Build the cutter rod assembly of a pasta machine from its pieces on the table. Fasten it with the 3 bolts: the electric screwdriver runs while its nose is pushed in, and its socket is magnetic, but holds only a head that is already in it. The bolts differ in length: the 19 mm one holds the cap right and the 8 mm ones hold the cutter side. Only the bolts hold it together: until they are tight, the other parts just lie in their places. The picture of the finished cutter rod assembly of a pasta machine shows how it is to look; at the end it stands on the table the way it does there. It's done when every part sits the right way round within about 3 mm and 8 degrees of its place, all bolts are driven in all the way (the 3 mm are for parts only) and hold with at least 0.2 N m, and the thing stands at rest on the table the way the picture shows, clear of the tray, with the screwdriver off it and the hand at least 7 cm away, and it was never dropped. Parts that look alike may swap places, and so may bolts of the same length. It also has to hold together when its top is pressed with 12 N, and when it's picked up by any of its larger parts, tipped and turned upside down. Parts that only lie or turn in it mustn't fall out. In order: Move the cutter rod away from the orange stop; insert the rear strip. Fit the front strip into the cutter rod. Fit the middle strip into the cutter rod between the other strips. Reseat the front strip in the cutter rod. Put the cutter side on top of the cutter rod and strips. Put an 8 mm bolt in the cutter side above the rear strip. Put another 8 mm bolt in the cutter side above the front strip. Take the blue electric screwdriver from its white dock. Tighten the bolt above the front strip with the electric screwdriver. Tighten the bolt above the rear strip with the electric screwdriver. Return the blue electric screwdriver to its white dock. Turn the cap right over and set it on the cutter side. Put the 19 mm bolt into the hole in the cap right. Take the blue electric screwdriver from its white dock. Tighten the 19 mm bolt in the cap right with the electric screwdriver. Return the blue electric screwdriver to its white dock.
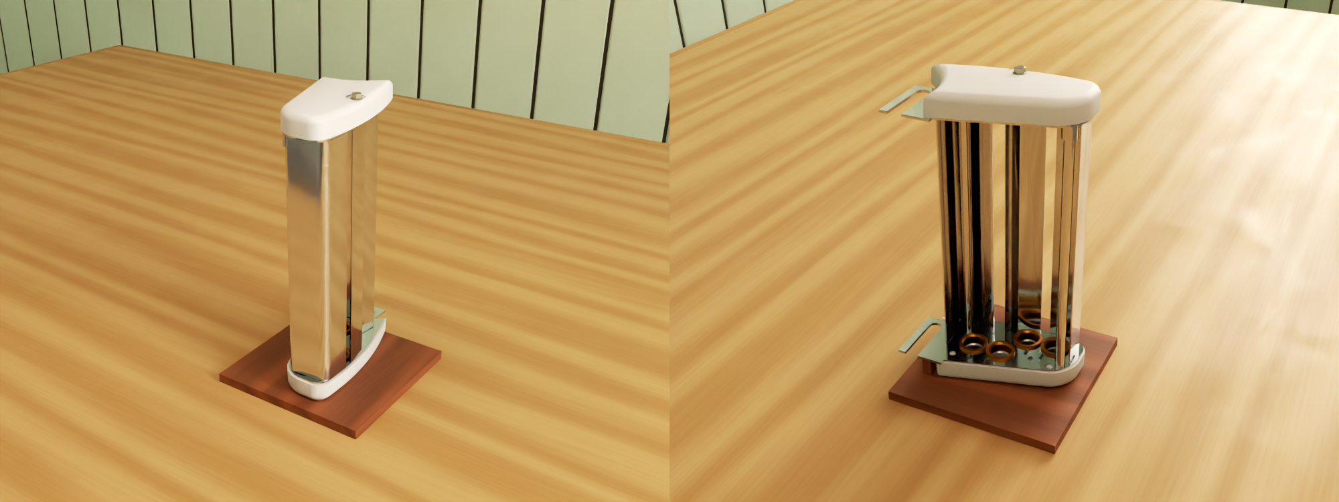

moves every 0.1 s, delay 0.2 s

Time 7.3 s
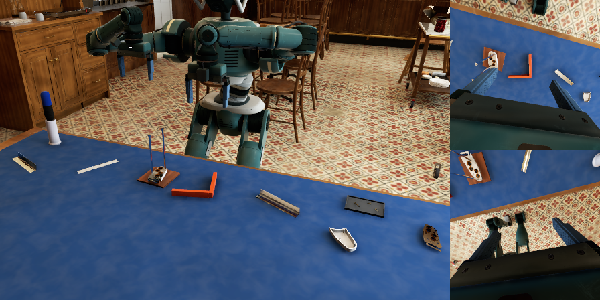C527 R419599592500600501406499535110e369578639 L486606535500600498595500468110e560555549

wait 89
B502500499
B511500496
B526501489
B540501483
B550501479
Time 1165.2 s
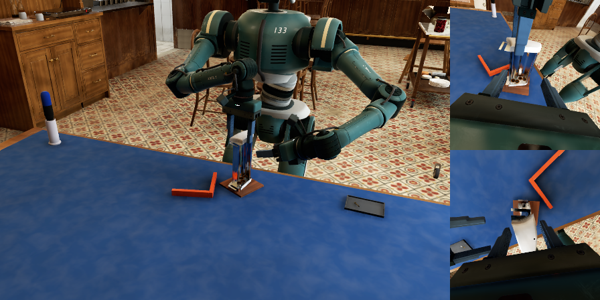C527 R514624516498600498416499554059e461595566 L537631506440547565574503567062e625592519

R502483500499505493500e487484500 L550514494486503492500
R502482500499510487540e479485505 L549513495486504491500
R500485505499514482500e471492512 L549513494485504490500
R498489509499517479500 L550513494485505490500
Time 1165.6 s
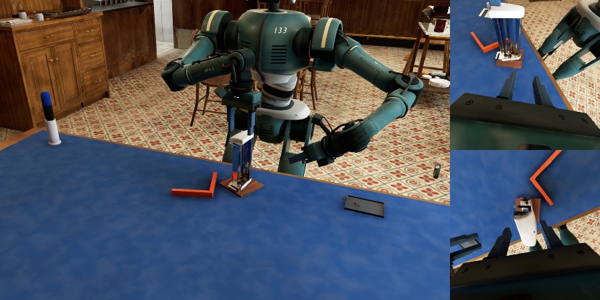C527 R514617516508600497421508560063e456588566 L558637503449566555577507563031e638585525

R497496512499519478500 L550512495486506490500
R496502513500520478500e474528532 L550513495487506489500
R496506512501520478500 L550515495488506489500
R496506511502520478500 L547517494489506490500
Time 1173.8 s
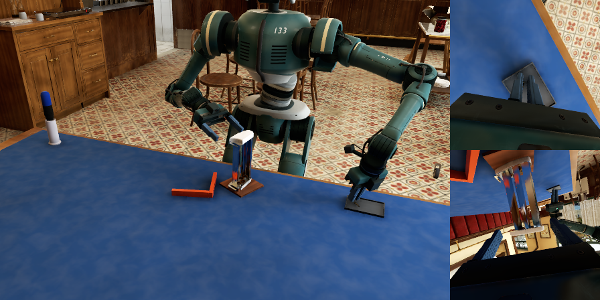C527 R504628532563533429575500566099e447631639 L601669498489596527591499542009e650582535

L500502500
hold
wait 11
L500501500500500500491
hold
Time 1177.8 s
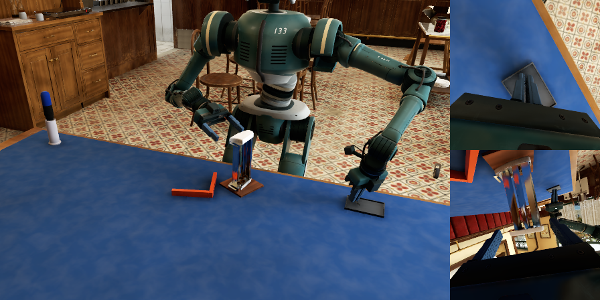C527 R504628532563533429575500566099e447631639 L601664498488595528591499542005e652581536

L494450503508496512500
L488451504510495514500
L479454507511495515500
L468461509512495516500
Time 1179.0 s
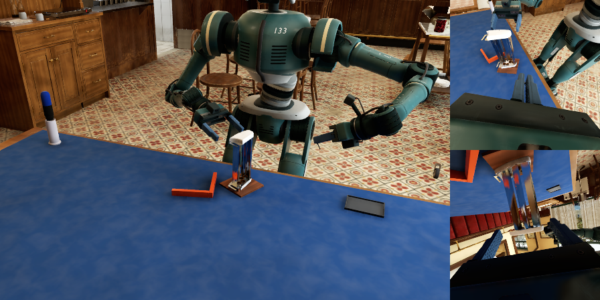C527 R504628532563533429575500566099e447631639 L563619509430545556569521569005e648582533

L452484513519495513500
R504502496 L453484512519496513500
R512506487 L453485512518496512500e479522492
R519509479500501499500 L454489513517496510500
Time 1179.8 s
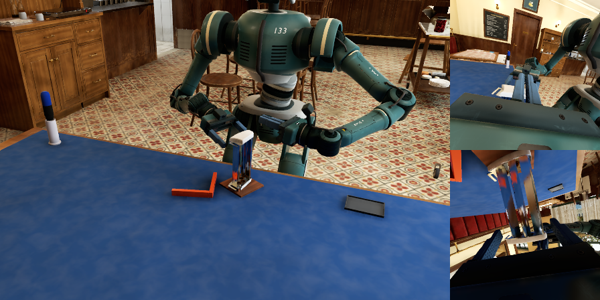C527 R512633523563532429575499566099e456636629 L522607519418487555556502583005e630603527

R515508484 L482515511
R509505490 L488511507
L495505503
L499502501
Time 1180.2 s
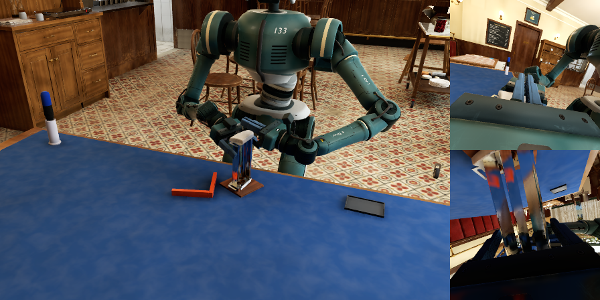C527 R520637515563532429575500567099e462638622 L512613524418481553555498584005e623610528

hold
R500501500
hold
hold
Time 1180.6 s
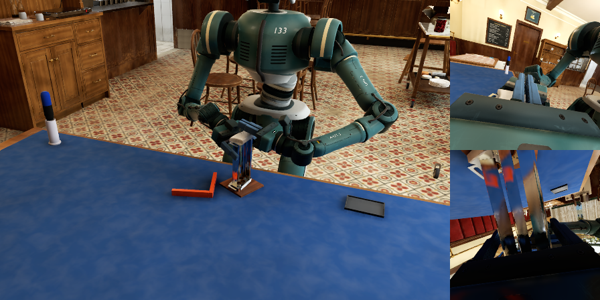C527 R520637515563532429575500566099e462638622 L511614524418481553555498584005e623610528

hold
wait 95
L500501499500500501500
L500503499500500502500
L500504499501500503500
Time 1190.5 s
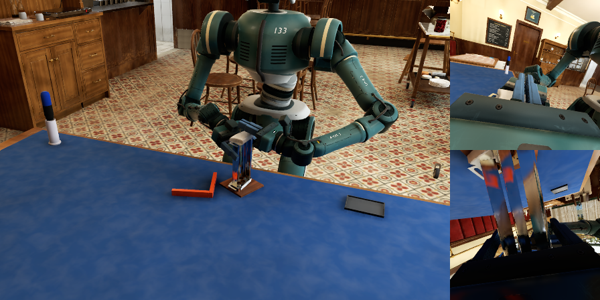C527 R520637515563532429575500566099e462638622 L511614524418481553555499584005e623610528

L500503499
hold
hold
hold
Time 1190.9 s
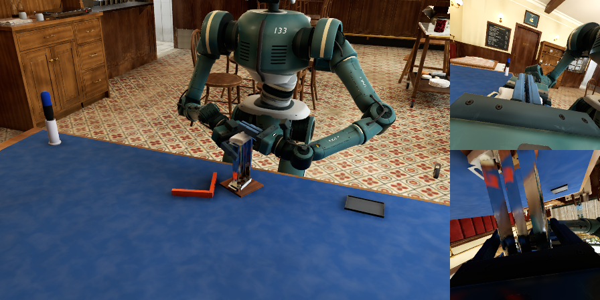C527 R520637515563532429575500566099e462638622 L511615524418478553555499584005e622611529

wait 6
L500501500500500499500
L500502500
L500502500
L500503500
hold
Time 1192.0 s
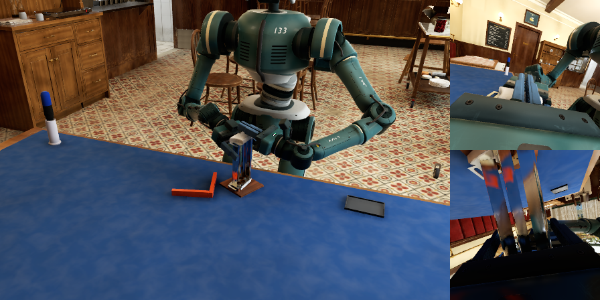C527 R520637515563532429575500566099e462638622 L511615524418479553555499584005e622611529

L500501500
L500501500
L500502500
L500502500
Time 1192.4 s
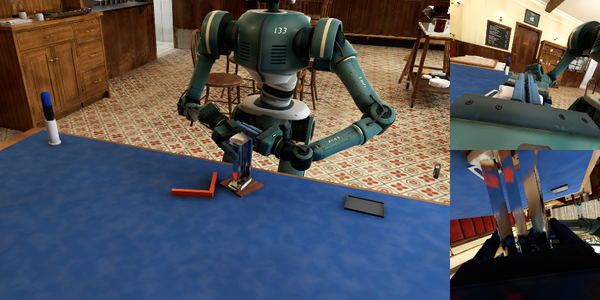C527 R520637515563532429575500566099e462638622 L511616524418479553555499584005e622612529

hold
L500501500
L501502500
L501502500
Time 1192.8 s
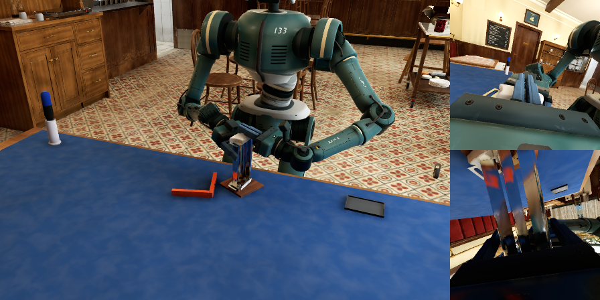C527 R520637515563532429575500566099e462638622 L511617524418479553555499584005e621612529

L501502500
hold
L500502500
L500502500
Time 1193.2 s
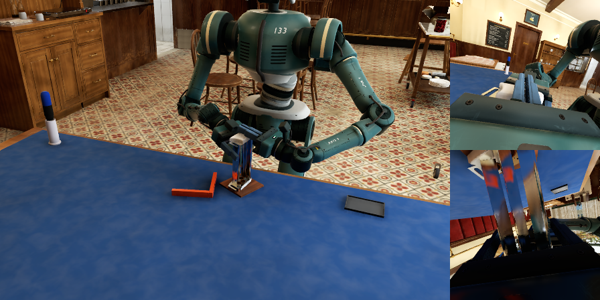C527 R520637515563532429575500566099e462638622 L511617524418479553555499584005e621612529

hold
L500502500
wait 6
Le491533527
hold
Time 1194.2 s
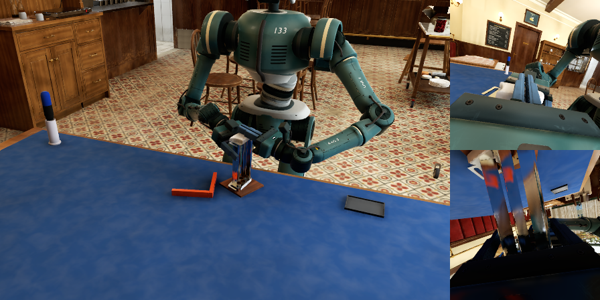C527 R520637515563532429575500566099e462638622 L511618524418478553555499584005e621612529

hold
L500502499500500500500
hold
R500500500
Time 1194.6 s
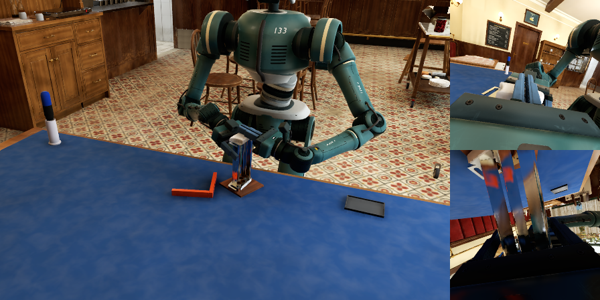C527 R520637515563532429575500566099e462638622 L511618524418478553555499584005e619621536

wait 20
L500501499
hold
hold
hold
hold
L501502500
hold
hold
hold
hold
hold
hold
Le495512511
hold
hold
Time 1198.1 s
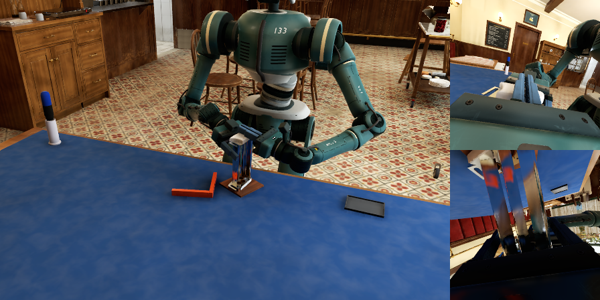C527 R520637515563532429575500566099e462638622 L511618524418478554555499583005e618623538

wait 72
L500501500
hold
hold
hold
hold
hold
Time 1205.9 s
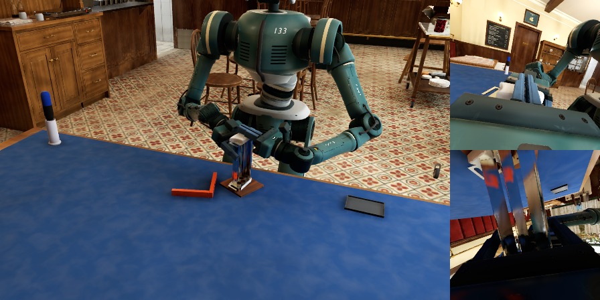C527 R520637515563532429575500566099e462638622 L511618524418478553555499584005e617624539

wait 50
L500501500499500499514
L500501500499500499506
L500501500500500500500
L500500500
hold
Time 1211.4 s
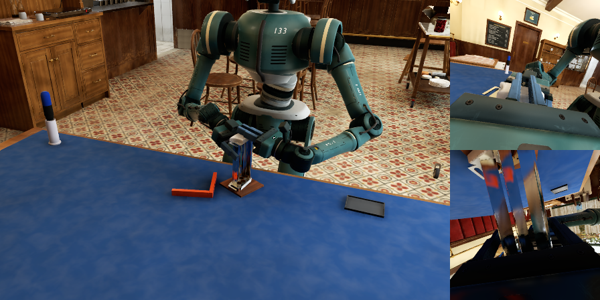C527 R520637515563532429575500566099e462638622 L511618524418479554555499584011e618624539

hold
hold
hold
hold
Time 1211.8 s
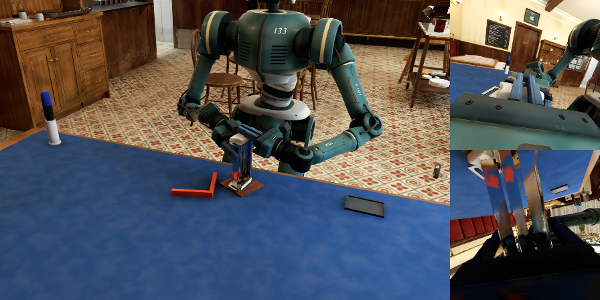C527 R520637515563532429575500566099e462638622 L511618524418479553555499584011e618624539

hold
hold
hold
hold
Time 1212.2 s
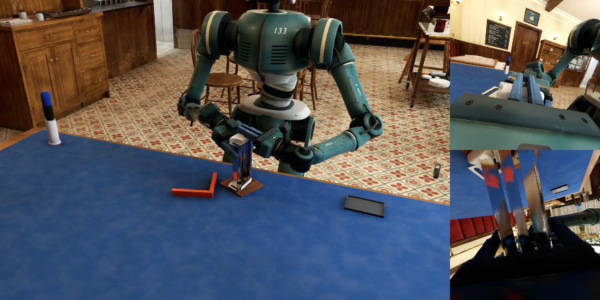C527 R520637515563532429575500566099e462638622 L511618524418479553555499584011e618623539

hold
hold
hold
hold
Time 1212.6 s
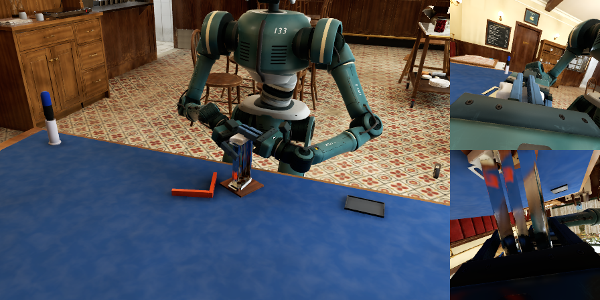C527 R520637515563532429575500566099e462638622 L511618524418479553555499584011e618623539

hold
hold
hold
hold
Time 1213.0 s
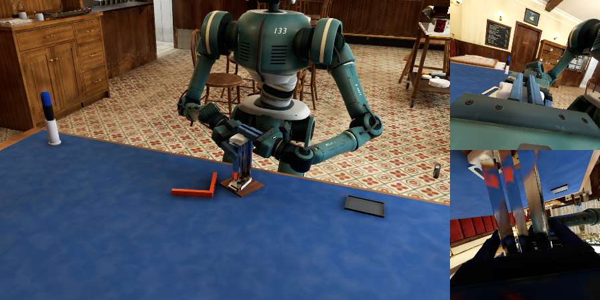C527 R520637515563532429575500566099e462638622 L511618524418479553555499584011e618623539

hold
hold
hold
hold
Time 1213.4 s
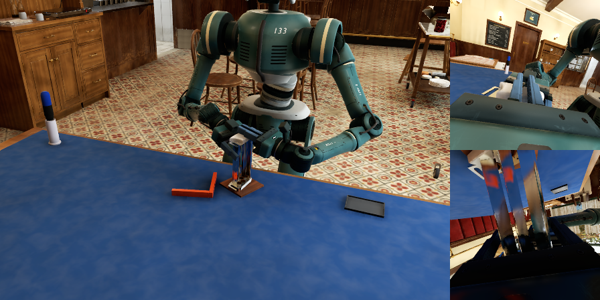C527 R520637515563532429575500566099e462638622 L511618524418479553555499584011e618623539

hold
hold
hold
hold
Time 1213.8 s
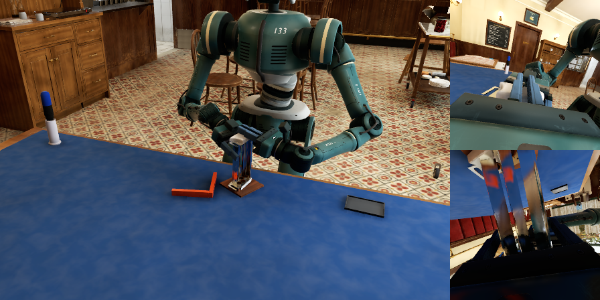C527 R520637515563532429575500566099e462638622 L511618524418479553555499584011e618623539

hold
hold
hold
hold
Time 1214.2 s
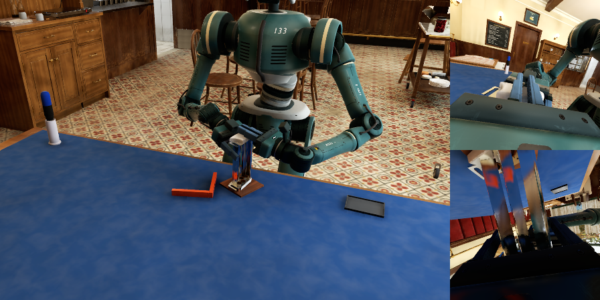C527 R520637515563532429575500566099e462638622 L511618524418479553555499584011e618623539

hold
hold
hold
hold
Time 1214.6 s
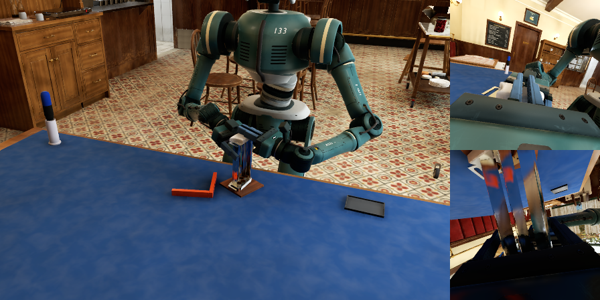C527 R520637515563532429575500566099e462638622 L511618524418479553555499584011e618623539

hold
hold
hold
hold
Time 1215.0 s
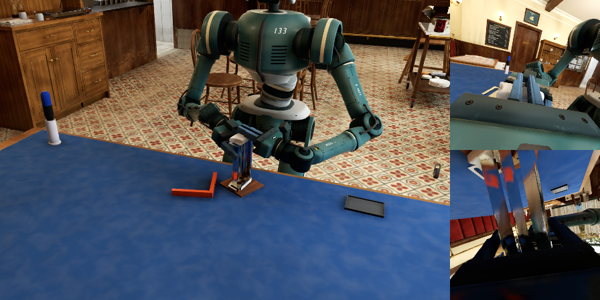C527 R520637515563532429575500566099e462638622 L511618524418479553555499584011e618623539

hold
hold
hold
hold
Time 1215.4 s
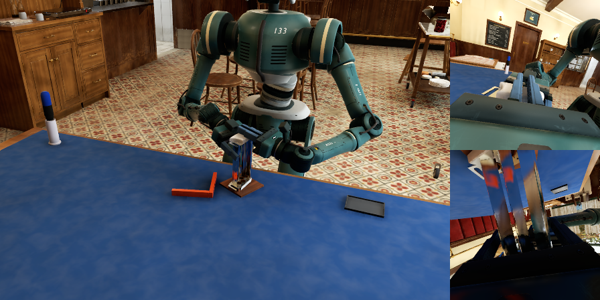C527 R520637515563532429575500566099e462638622 L511618524418479553555499584011e618623539

hold
hold
hold
hold
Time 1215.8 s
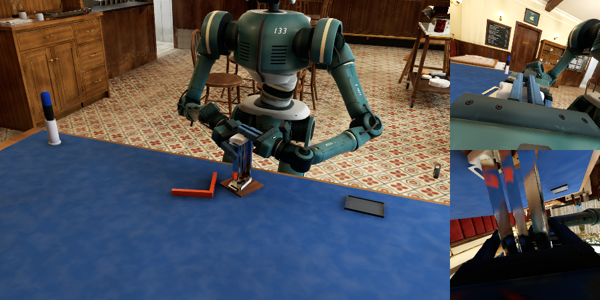C527 R520637515563532429575500566099e462638622 L511618524418479553555499584011e618623539

hold
hold
hold
hold
